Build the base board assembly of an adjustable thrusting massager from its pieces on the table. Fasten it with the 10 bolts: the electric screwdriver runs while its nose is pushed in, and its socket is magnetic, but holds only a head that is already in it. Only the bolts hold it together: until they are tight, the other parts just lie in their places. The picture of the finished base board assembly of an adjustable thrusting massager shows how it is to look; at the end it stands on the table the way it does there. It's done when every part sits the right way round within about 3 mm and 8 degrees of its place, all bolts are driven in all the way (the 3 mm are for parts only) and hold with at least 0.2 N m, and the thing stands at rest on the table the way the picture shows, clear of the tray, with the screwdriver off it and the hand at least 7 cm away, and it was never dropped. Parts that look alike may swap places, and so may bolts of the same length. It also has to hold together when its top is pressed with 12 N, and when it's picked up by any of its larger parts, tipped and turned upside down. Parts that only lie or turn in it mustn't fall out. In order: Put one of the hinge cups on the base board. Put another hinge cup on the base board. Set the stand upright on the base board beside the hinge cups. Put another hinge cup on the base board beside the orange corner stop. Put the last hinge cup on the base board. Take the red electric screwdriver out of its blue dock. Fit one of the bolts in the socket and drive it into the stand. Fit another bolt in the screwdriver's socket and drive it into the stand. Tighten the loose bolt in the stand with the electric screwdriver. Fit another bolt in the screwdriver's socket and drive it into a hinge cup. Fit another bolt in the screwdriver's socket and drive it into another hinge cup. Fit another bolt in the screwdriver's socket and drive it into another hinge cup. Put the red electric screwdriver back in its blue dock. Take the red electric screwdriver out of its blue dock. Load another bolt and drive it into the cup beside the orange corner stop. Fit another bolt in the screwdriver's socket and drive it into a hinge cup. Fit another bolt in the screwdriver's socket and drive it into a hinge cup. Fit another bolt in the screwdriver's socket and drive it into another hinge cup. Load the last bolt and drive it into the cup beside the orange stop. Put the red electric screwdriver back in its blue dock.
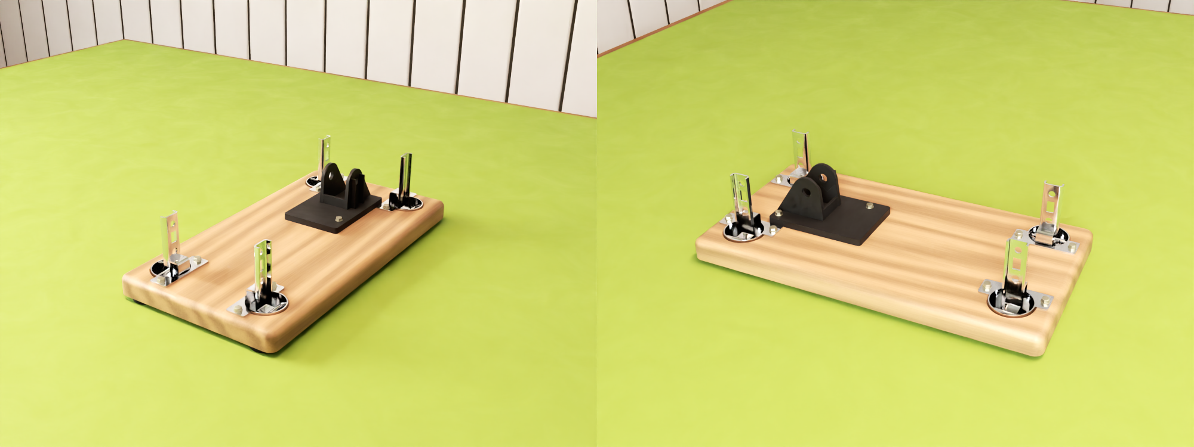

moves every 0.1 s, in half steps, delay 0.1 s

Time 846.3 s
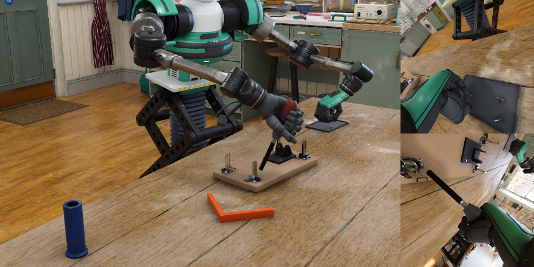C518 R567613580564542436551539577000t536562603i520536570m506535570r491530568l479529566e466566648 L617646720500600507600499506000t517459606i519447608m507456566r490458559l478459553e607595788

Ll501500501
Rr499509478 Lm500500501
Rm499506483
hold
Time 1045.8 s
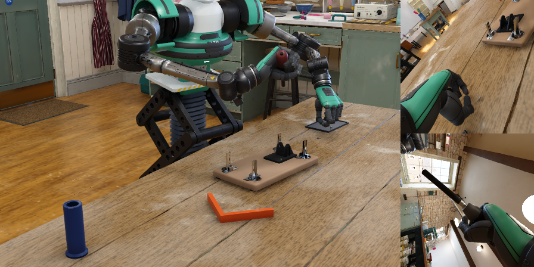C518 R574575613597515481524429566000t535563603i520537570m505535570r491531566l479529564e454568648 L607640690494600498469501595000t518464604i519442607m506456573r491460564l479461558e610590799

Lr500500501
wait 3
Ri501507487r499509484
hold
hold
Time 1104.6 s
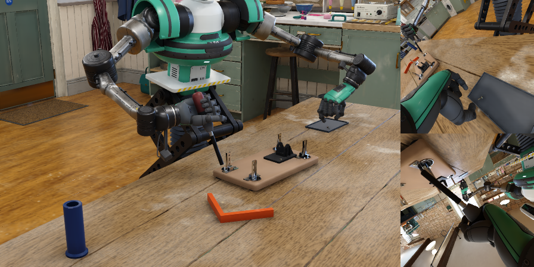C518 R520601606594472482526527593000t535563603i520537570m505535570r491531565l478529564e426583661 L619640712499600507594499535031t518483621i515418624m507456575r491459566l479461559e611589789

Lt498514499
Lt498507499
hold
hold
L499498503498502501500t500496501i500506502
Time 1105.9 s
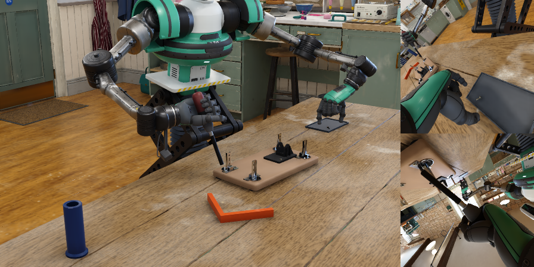C518 R520601606594472482526527593000t535563603i520537570m505535570r491531565l478529564e426583661 L619641713495600503596504529046t515495625i515412626m507456574r491459566l479461559e611590789

Ri500507487 L499504507497504502500t502465493i503533492m500500497l501500497
L498502505498506504500t503468490i504530489m500500497r499500497l501499497
L498502505496506505500t502473489i503525489m500500497r499500497
Rr499511489 L500502504495506503500t501486495i501512496m500500497r500500497l500500498
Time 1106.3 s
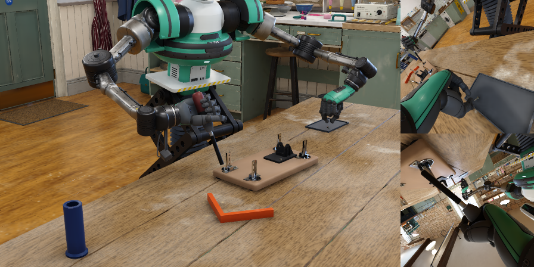C518 R520601607594472482526527593000t535563603i519537570m505535570r491531565l478529564e426583661 L618642714493600500597507525000t517459619i519448619m507456570r490459562l479461556e611590790

Ri501507486 L501502506497506502500t502483493i501516493m500500497r500499497l500500498
L500502504t503479490i502519490m500500497l500500498
L499502503498502501500t504476488i504522488m500500497r500499497l500499498
Lt504476488m500500497
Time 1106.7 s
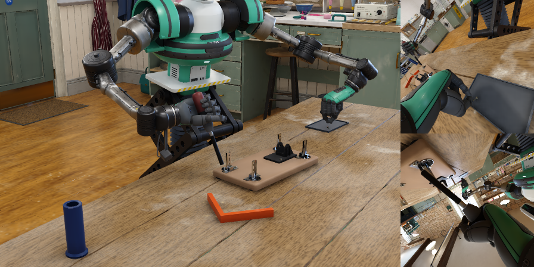C518 R520601607594472482526527593000t535563603i520537570m505535570r491531565l478529564e426583661 L618643715491600498597509522000t515458620i517449621m507456566r490459559l479460553e610591790

Rl500510484 Lt504477489i504521489r500499498l500499499
Lt503481492i503518492m500499498r500499498l500499499
Lt504476488i504523488
Lt505473486i505526485r499499499
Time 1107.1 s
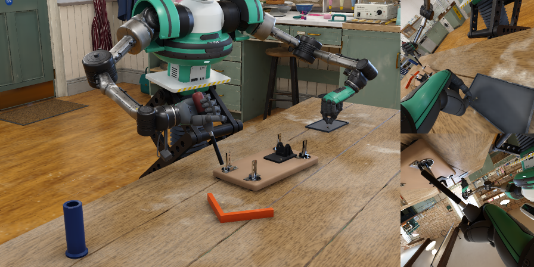C518 R520601606594472482526527593000t535563603i520537570m505535570r491531565l479529563e426583661 L618643715491600498597510521000t515457621i518449622m507455563r490458556l478459551e610591791

Ri502507486 Li505527484
Li505526485
Lt506474487i505525486
Lt505476489i504523488
Ri501507486 Lt505479491i504520490
Rl500510485 Lt502505503i499494502m499502512r501503510l501502509
hold
Rr499511490 Lr500501508
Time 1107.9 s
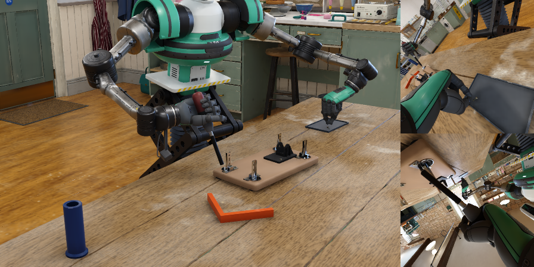C518 R520601606594472482526527593000t535563603i520537570m505535570r491531565l479529563e426583661 L618643715491600498597510521000t514459623i517449624m506456566r490458558l479460553e610591791

Lr500500502
Lt500495500i500503501r500500501
hold
Rr499511489 L498502501t500497500i500505500
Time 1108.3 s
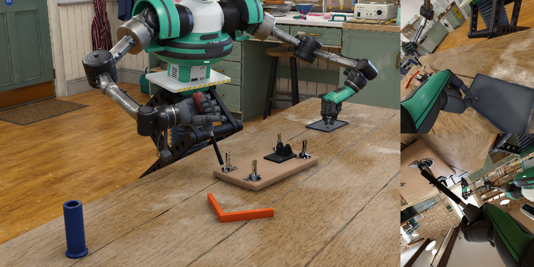C518 R520601606594472482526527593000t535563603i520537570m505535570r491531565l479529563e426583661 L618643715491600498597510521000t515461625i516444626m506457574r490460566l479461560e610591791

L501512502t500497499m500500499r500500499l500500499
L501518502i500504499
L501516502
L499508503500498500500m501500499l500500499
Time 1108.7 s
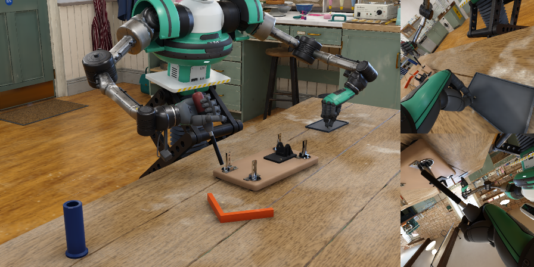C518 R520601606594472482526527593000t535563603i520537570m505535570r491531565l479529563e426583661 L618645715491600498597510521000t515458625i516446626m506457574r490460565l479461559e610592790

L498502504500490500500r500500499
L497500506500482500500m500500499
L498500508500474500500
L499500507500470500500
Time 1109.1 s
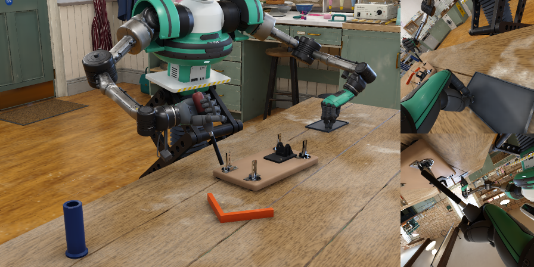C518 R520601606594472482526527593000t535563603i520537570m505535570r491531565l479529563e426583661 L618646716491600497596510528000t515459625i516447626m506457573r490460564l479461558e610592793

L499500507501474502500
L498500508500482500500
L495498512500490500500
L493492516i500501500
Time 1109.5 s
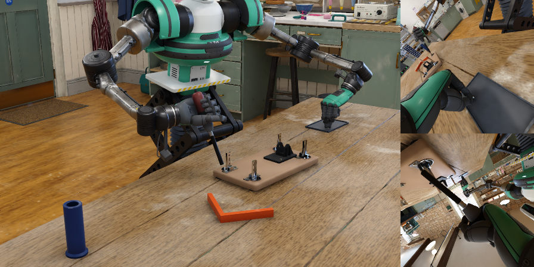C518 R520601607594472482526527593000t535563603i520537570m505535570r491531565l479529563e426583661 L618646717491600496589510544000t515458624i517448626m506457572r490460564l479461558e609592800

L494478513t500501500i500499500m500500501r500500501l500500501
L495466507t500503500i499497500m500500502
L498460504t500508500i499491500r500500502
L501466502l500500501
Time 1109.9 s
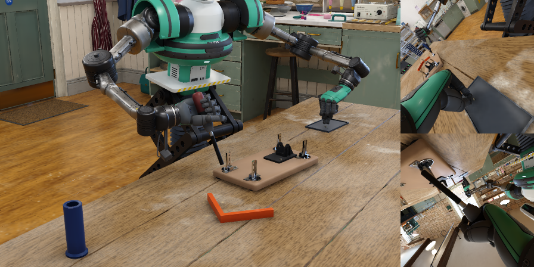C518 R520601607594472482526527593000t535563603i520537570m505535570r491531565l479529563e426583661 L616642720491600496588510546000t515459624i517449625m506457573r490460565l479461559e610590804

Rr499510489 L501480502i499494499
hold
Li500499500
hold
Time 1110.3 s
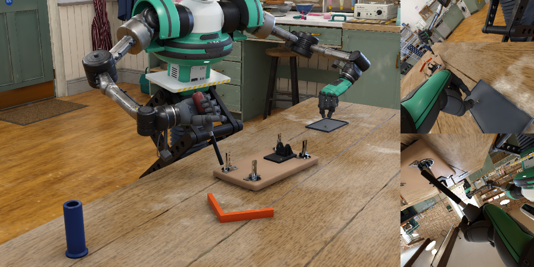C518 R520601606594472482526527593000t535563603i520537570m505535570r491531565l479529563e426583661 L617638720491600496588510546002t515466624i516441625m506457574r490460566l479461560e610588805

hold
Lt500501500i499498501
Lt500509502i499487503
Lt500525503i499471502
Lt500537500i499462498
Lt500535497i500468496
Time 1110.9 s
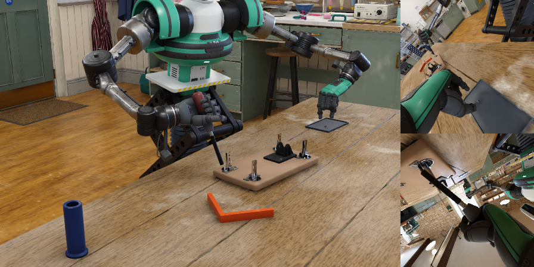C518 R520601606594472482526527593000t535563603i520537570m505535570r491531565l479529563e426583661 L617638720491600496588510546030t515483627i515419628m506457574r490460566l479461560e610588805

Ri500507485 Lt501522496
hold
hold
hold
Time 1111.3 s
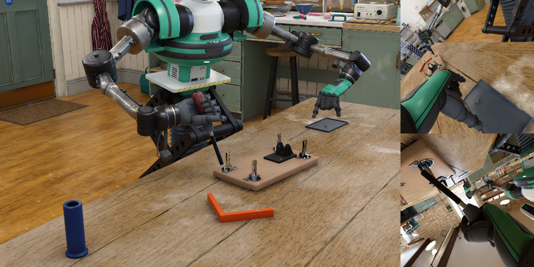C518 R520601606594472482526527593000t535563603i519537570m505535570r491531565l479529563e426583661 L617638720491600496588510546070t515512623i515396624m506457574r490460566l479461560e610588805

hold
Ri501507485
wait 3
Lt500499500i500501500
Rl500510486 L499500498t500494501i500507501
L500502496502500499500t499489501i500511501
L502504495505500497500t500487500i500508499
L502504495504500495500t500488495i500505498
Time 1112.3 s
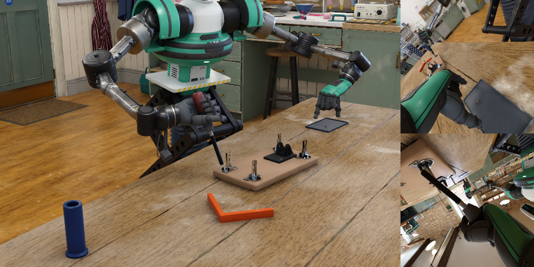C518 R520601607594472482526527593000t535563603i520537570m505535570r491531565l479530564e426583661 L616638719491600496588509546059t515505624i515405627m506457574r490460566l479461560e610589804

Ri502507485r498510489 L502502495504500495500t500488489i500507490
L502502495505500497500t501488484i501511483
L502504495505500497500t501490487i501510484
L500504496505500497500t501488493i501509492
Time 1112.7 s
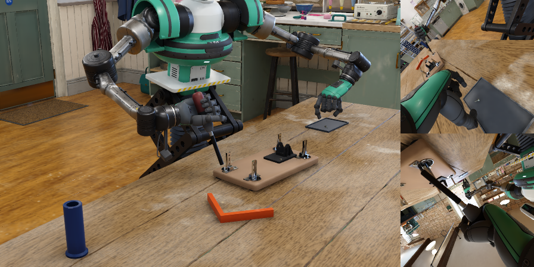C518 R520601607594472482526527593000t535563603i520537570m505535570r491531565l479530564e426583661 L617639718494600500589505546035t516488613i515419616m506457574r490460566l479461560e610589801

L500502496505500497500t500490498i501510498
L502502495505502497500t501489499i502512500
L502502495i502511500
Rr499511489 L502502496503500498500i501505500
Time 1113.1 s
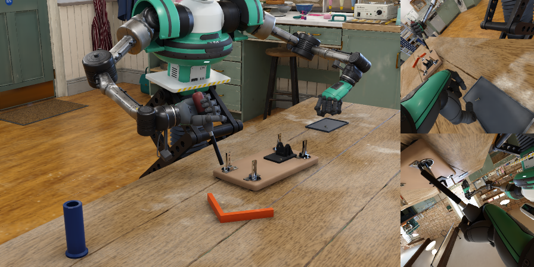C518 R520601607594472482526527593000t535563603i520537570m505535570r491531565l479530564e426583661 L617640717496600504589502546015t517474607i517432608m506457574r490460566l479461560e611589799

Ri501507485 Lt500497500i500503500
L500500500t499503500i500504499r500500499
Lt500496497i501511495m500500497r500500498l500500498
Lt502487493i503516491r500500497
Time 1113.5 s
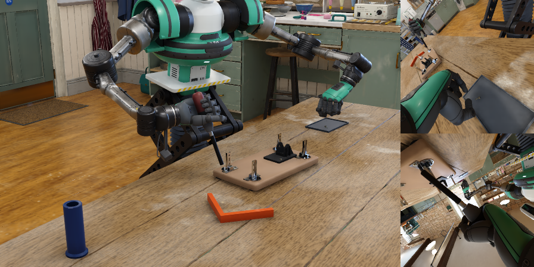C518 R520601606594472482526527593000t535563603i520537570m505535570r491531565l479530564e426583661 L618640717497600506589500546007t517470606i518439608m506457574r490460566l479461560e611589798

Lt502483492i503514491m500500497r500500497l501500497
Lt500502503i498491505m500500502r500500502l500500501
Lr500500502
hold
